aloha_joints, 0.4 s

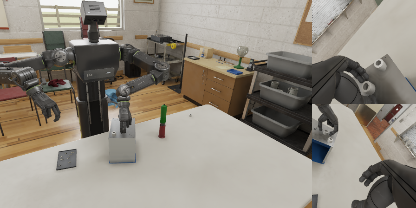R joints 21 81 -14 118 90 -63 -6, 453 -331 317, 0 0 -100, 82 57 0, 36, tips 12 15 104, 20 64 106, 5 64 105, -8 34 55, -18 33 50. L joints 79 25 -101 108 38 -67 80, 493 -15 183, 0 -3 -100, -95 30 0, 33, tips 12 -16 104, 20 -62 105, 5 -62 105, -8 -34 55, -18 -33 49. Torso joints 785. Base. Camera 1346 -381 791, -75 50 -44, 53 84 5
[1.380, 0.436, -1.764, 1.891, 0.666, -1.161, 1.403, 0.41, 0.012, -0.016, 0.104, 0.020, -0.062, 0.105, 0.005, -0.062, 0.105, -0.008, -0.034, 0.055, -0.018, -0.033, 0.049, 0.359, 1.421, -0.236, 2.053, 1.564, -1.104, -0.100, 0.45, 0.012, 0.015, 0.104, 0.020, 0.064, 0.106, 0.005, 0.064, 0.105, -0.008, 0.034, 0.055, -0.018, 0.033, 0.050, 0.785, 0.000, 0.000, 0.000]

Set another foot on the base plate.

[1.392, 0.456, -1.776, 1.893, 0.681, -1.086, 1.313, 0.41, 0.012, -0.016, 0.104, 0.020, -0.062, 0.105, 0.005, -0.061, 0.105, -0.008, -0.034, 0.056, -0.018, -0.033, 0.049, 0.360, 1.420, -0.236, 2.053, 1.564, -1.105, -0.099, 0.45, 0.012, 0.015, 0.104, 0.020, 0.063, 0.106, 0.005, 0.064, 0.105, -0.008, 0.034, 0.055, -0.018, 0.033, 0.050, 0.785, 0.000, 0.000, 0.000]
